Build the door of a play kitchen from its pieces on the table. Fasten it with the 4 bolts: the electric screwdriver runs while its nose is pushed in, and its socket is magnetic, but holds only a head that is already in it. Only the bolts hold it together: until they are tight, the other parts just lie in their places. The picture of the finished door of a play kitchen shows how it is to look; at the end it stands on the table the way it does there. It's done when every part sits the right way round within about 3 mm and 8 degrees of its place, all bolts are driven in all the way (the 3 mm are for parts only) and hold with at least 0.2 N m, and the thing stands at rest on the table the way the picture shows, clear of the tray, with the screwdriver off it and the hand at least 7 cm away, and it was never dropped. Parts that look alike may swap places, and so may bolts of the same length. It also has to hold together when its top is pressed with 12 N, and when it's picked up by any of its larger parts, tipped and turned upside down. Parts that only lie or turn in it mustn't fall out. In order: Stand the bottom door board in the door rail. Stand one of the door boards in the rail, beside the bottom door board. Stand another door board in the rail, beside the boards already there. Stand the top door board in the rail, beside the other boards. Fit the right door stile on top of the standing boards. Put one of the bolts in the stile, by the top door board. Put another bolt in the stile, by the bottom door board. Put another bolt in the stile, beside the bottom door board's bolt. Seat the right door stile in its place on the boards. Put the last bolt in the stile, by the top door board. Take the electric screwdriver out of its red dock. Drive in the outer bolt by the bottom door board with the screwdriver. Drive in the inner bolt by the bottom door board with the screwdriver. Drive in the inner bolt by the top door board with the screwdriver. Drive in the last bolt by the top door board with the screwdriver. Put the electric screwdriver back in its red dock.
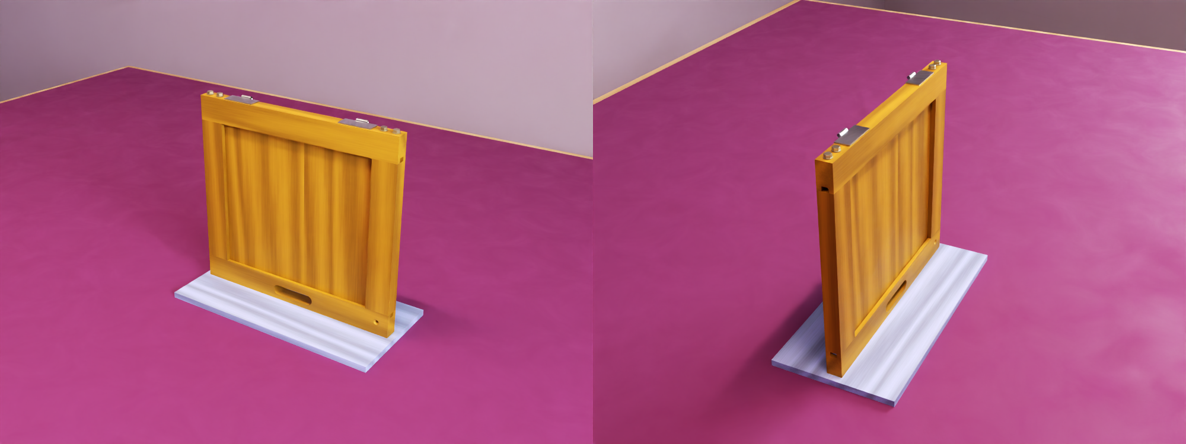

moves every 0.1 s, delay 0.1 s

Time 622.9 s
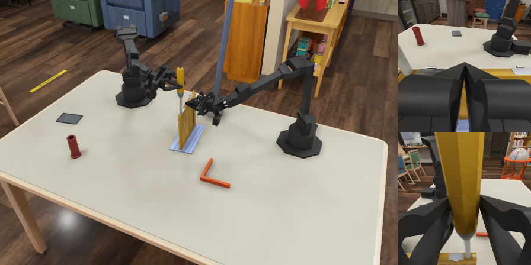C538 R486682560595521475473504404032 L487715576411529536537499593000

R497504500
R497505500
hold
R498504499500501501500
hold
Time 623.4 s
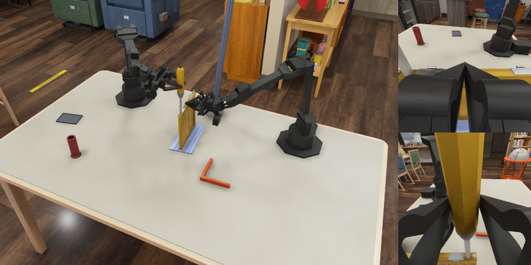C538 R486682560595521475473504404032 L487715576411529536537499593000

R498504499
R498504500
hold
R499504500
hold
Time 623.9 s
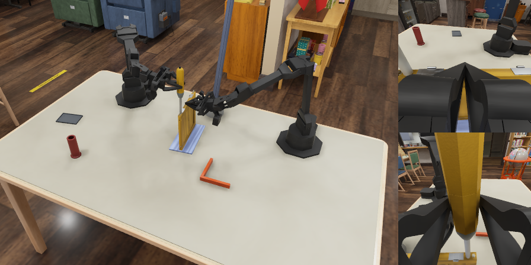C538 R486682560594521474473504404032 L487715576411529536537499593000

R499505501
hold
R498506501
hold
R498507500500500503500
